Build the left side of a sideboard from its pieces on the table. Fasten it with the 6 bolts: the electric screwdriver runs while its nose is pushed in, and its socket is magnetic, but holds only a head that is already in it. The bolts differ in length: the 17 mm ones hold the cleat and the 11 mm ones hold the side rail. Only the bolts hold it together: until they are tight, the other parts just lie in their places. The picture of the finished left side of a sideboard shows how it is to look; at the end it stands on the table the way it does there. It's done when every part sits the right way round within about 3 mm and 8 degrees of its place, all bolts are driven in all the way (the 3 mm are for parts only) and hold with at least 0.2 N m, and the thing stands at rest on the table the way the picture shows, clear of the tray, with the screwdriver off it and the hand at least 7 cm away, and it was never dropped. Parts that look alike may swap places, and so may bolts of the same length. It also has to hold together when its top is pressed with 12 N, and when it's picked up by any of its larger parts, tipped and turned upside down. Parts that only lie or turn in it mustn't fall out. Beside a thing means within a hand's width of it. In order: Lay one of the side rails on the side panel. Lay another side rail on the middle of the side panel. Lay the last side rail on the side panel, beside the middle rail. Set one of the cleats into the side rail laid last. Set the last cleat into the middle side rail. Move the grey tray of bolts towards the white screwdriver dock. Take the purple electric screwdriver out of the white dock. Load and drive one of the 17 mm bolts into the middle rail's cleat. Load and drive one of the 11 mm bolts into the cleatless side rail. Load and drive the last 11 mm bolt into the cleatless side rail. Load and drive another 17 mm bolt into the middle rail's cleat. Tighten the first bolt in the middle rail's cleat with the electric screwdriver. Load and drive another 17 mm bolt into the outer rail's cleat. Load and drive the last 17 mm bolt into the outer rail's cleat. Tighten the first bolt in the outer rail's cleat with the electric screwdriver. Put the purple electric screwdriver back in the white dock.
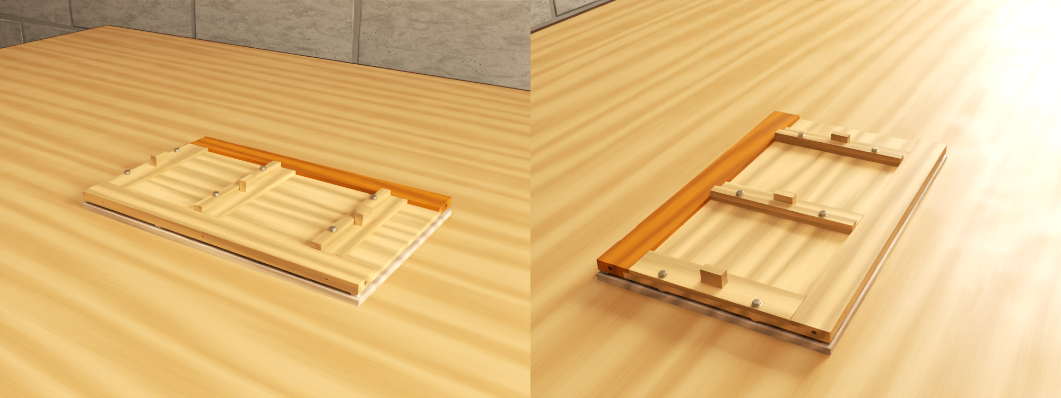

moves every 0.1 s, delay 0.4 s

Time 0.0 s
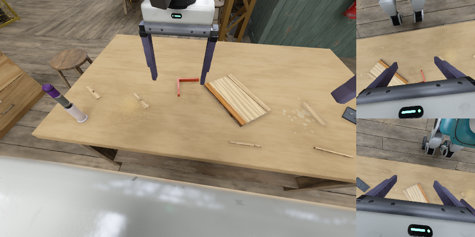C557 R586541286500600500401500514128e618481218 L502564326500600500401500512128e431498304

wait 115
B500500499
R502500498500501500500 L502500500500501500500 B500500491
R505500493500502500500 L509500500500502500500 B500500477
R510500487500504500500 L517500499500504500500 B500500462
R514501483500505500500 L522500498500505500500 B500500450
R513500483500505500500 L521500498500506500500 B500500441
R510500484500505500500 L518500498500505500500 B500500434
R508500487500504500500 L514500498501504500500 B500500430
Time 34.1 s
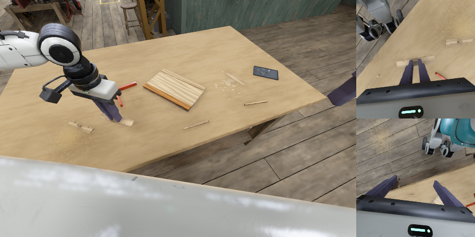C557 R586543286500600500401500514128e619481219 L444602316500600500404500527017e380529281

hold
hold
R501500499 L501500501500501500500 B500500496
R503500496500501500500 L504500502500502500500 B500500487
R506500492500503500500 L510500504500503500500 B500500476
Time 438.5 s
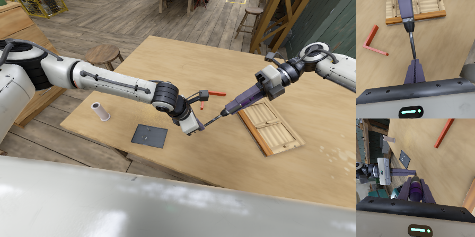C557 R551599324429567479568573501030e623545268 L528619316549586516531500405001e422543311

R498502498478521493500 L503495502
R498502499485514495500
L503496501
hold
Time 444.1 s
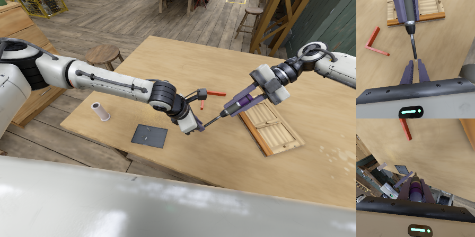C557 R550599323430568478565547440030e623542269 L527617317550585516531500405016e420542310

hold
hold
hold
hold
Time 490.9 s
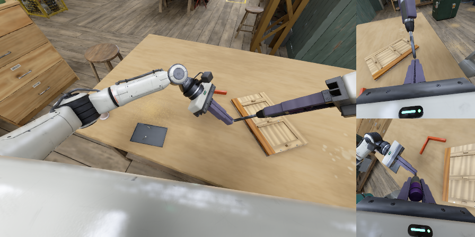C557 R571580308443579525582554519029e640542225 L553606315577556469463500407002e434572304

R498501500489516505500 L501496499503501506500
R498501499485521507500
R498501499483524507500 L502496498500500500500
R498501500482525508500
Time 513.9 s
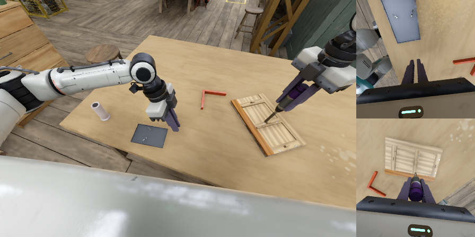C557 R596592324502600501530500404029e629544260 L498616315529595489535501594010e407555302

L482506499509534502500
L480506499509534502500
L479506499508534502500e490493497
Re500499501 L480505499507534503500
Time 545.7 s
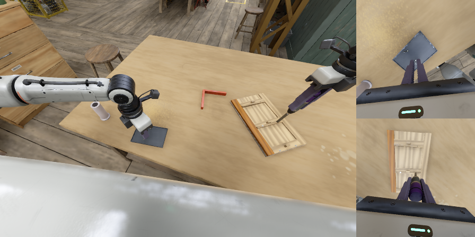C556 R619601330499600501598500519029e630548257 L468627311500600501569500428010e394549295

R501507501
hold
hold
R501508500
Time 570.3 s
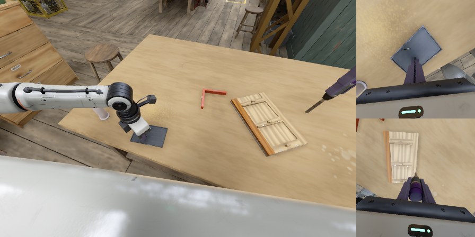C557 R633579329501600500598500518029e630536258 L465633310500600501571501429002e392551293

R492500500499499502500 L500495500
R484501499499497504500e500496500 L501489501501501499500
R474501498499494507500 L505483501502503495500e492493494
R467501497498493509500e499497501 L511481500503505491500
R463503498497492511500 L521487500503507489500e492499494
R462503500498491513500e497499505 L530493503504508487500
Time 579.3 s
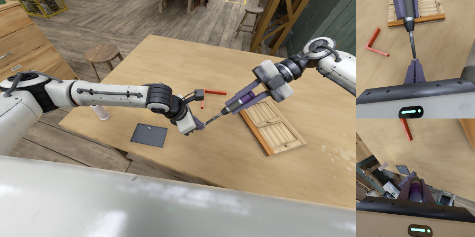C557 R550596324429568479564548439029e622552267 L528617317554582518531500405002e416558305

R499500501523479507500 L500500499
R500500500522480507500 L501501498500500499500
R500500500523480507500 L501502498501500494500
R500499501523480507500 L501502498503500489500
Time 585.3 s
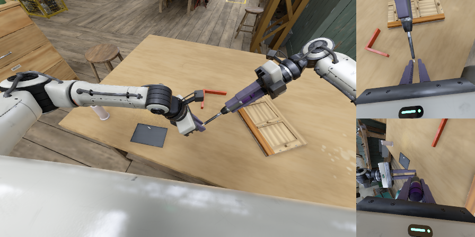C557 R550596325429567479568573503029e621555267 L528617317554582518530501405017e415558305

L497496499
L498496499
L498497499
hold
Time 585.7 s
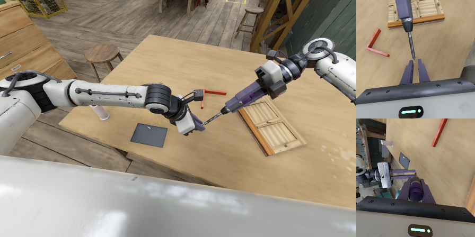C557 R550596325429567479568573503029e621555267 L527616317554582518530501405016e415558305

hold
hold
hold
hold
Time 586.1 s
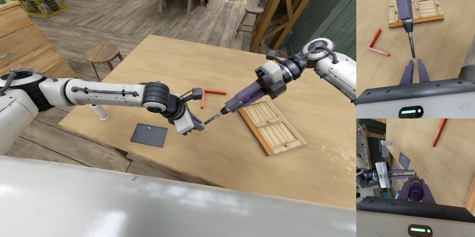C557 R550596325429567479568573503029e621555267 L526615316554582518530501405016e414557305

hold
hold
hold
hold
L500499500
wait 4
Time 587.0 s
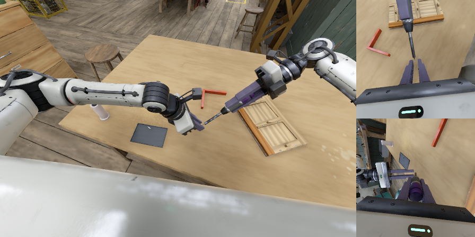C557 R550596325429567479568573503029e621555267 L526615316554582518530501405016e414557305

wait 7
R501498500 L498498499499498500500
R502495501 L495493497497495500500
R504491502 L492491497493490499494
R507488503500501499500 L490492499487481498500
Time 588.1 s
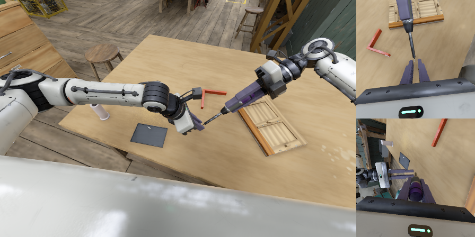C557 R550596325429567479568573503029e621555267 L526615316554582518530501405016e414557305

R511488504499501497500 L488496500483474499500
R515490507499502495500 L488499500481472499500
R518494509499503493500 L487502501481470499500
R520495511499504492500 L486504502482469499500
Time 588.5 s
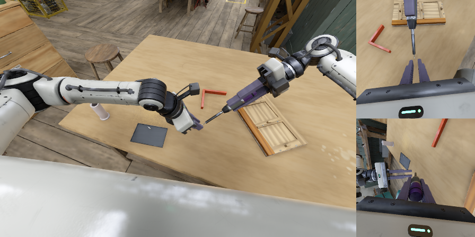C557 R552593325429567480568573502029e621554268 L523612316553583518546489412010e412557304

R521495511498504492500 L487504501482469499500
R521495511498505492500 L487504501483469499500
R521496511499505491500 L487504501484469499500
R521497511500504491500 L487504501484469499500
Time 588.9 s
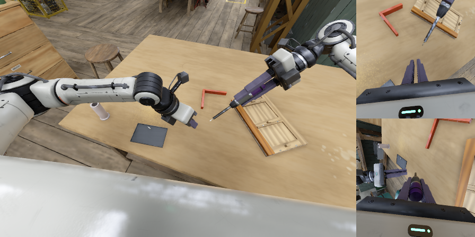C557 R560590329435574481575566498029e621549270 L517612317547587516579467448010e410559302

R519496511500504492500 L487504501484468500500
R518496511499505492500 L487505502484468500500
R518495511499505491500 L488504502485468500500
R518495511500505491500 L487503502486468501500
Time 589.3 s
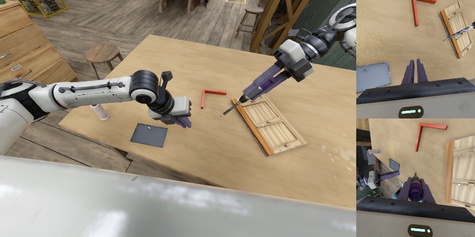C557 R569588334444581484583555491029e620545272 L511614318541590514591458500010e408562300

R518495511500505492500 L487502502487467501500
R519497512500505492500 L486502502487467500500
R518498512500505492500 L486503502487467500500
R517498511500505492500 L486504501488466501500
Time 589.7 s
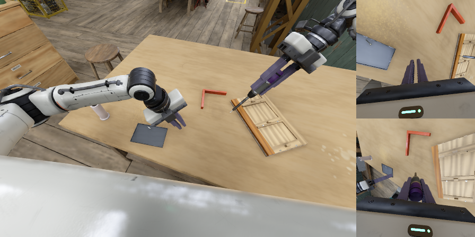C557 R577586339454588487589544484029e618540275 L505616319535593511577464552010e408565298

R518499510500505492500 L486504501488466502500
R520499510501506492500 L486504501489467501500
R520498511501506492500 L487504500490467501500
R519498510501505492500 L486504500490466502500
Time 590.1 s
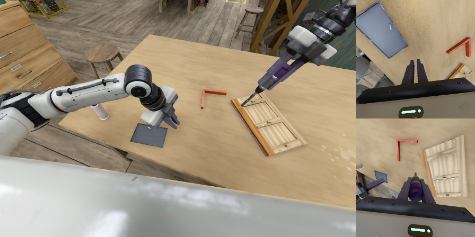C557 R585585344465593490592533477029e615536278 L498617319529595510539479589010e406567297

R518499510501505492500 L486504501490466502500
R519500510501506492500 L486503501491465502500
R519500511501506492500 L486504501492465502500
R518500511502505492500 L486504502492466502500
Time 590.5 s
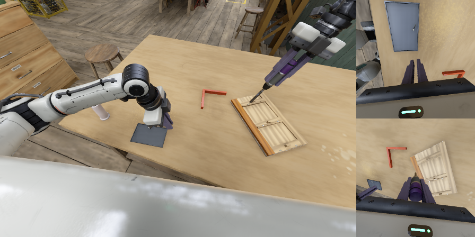C557 R594585349475597494593521469029e612533280 L492619319523597507489495599010e406569295

R516500511502505492500 L486505502493466502500
R516499511502505493500 L487504501494465503500
R514499509502505494500 L486504500494465503500e499503499
R511502507502504494500 L486503500494465503500
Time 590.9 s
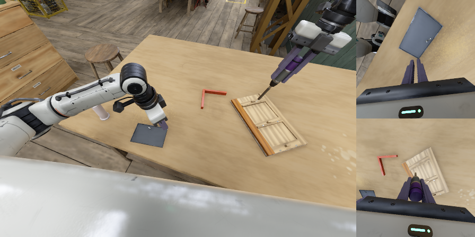C557 R602586354487599497592511462029e609531282 L485621319517598505440507580010e405572293

R507506504501504495500 L486502501495465503500
R503509502501503497500 L486503501496465503500
R501510500501501498500 L486504501496465503500
R500507499 L487504501496465503500e496495500
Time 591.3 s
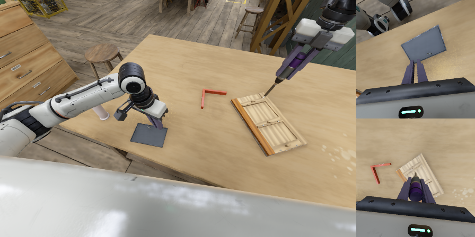C557 R608585358497600500589503455029e607530284 L479622319511599504407509536010e404573292

R499504499500500499500 L488503502497467503500
L490503501498472503500e498497500
L493505500499478503500e498495502
R500499500 L497505500500484502500e499494503
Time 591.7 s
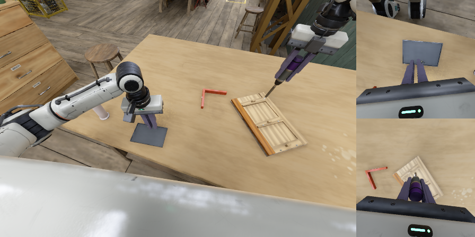C557 R609590358501600502588500453029e608531283 L473623319505600501402505482010e403574291

L500505499500490501500
hold
hold
hold
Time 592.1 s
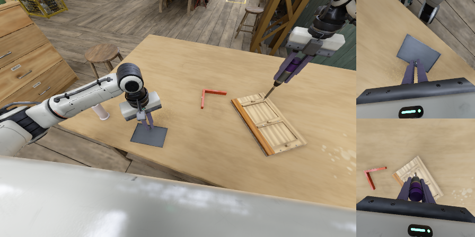C557 R609591358501600502588500453029e608532283 L471626319501600501414501449010e403572291

hold
hold
hold
hold
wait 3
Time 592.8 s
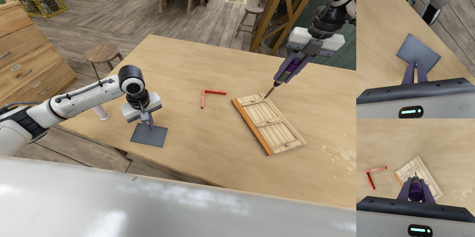C557 R609591358501600502588500453029e608532283 L471626319500600501416501446010e403572291

hold
hold
hold
hold
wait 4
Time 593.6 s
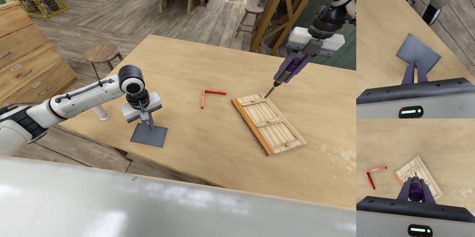C557 R609591358501600502588500453029e608532283 L471626319500600501416501446010e403572291

R500500501
R501502503
R501504505500500501500
R502505506
R502505505
R501504503
R501503502
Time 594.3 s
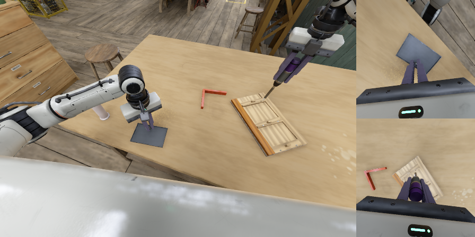C557 R609591359501600501588500453029e606532285 L471626319500600501416501446010e403572291

R500502501
R500502500
R500502500
hold
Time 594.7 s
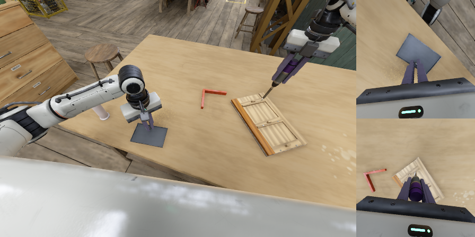C557 R610594361500600501588500453029e604533286 L471626319500600501416501446010e403572291

R500501500
R500501500
R500501500
hold
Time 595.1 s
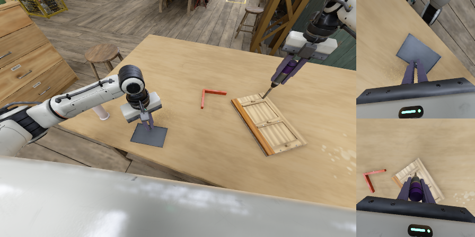C557 R610595361500600502588500453029e604533286 L471626319500600501416501446010e403572291

R500501499
hold
hold
hold
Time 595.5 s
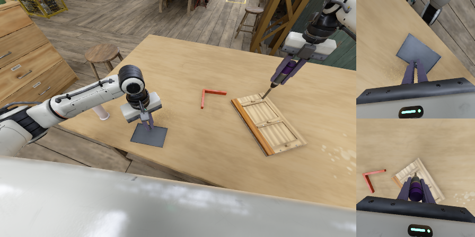C556 R610595362500600502588500453029e604534286 L471626319500600501416501446010e403572291

hold
hold
hold
hold
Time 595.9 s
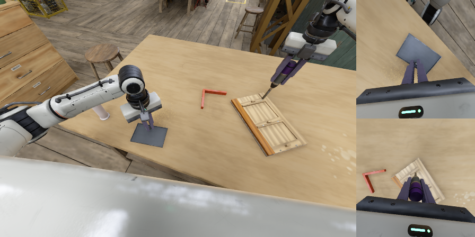C556 R610595361500600502588501453029e604534286 L471626319500600501416501446010e403572291

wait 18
R500500498
hold
R501500498
R502499499
hold
R500498502
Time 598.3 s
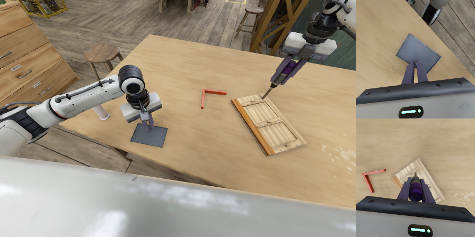C557 R610595361501600502588500453029e605534285 L471626319500600501416501446010e403572291

R500499502
R499500502
hold
R498500501
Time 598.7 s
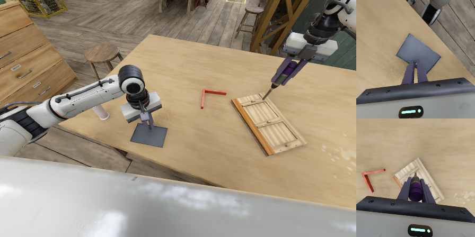C557 R610596361500600501588501453029e605534286 L471626319500600501416501446010e403572291

R498500500
R498500499
R499500498
R500500498
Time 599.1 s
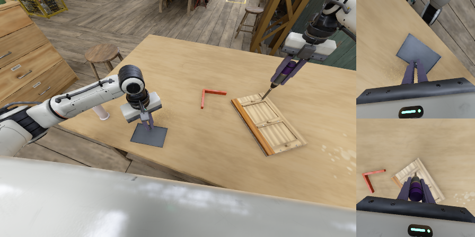C557 R610596361500600501588500453029e604534286 L471626319500600501416501446010e403572291

R501500498
R501500498
R501500499
R501500500
